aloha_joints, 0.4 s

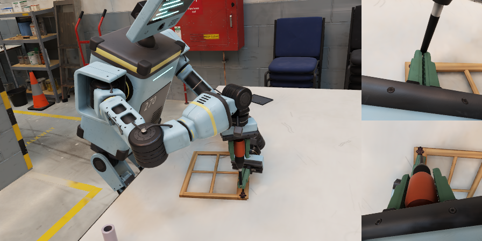R joints 100 39 -71 100 -100 101 120, 514 -195 178, 0 1 -100, -87 -49 0, 38. L joints 68 1 -59 62 -81 44 -72, 513 -182 50, 0 -94 -34, -100 0 0, 2. Torso joints 419. Base. Camera 775 -1096 755, -41 81 -42, 91 41 -11
[1.190, 0.014, -1.027, 1.083, -1.412, 0.765, -1.251, 0.02, 1.752, 0.678, -1.233, 1.753, -1.743, 1.770, 2.087, 0.34, 0.419, 0.000, 0.000, 0.000]

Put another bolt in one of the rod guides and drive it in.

[1.190, 0.014, -1.027, 1.084, -1.412, 0.764, -1.250, 0.03, 1.737, 0.675, -1.215, 1.753, -1.752, 1.780, 2.367, 0.00, 0.419, 0.000, 0.000, 0.000]
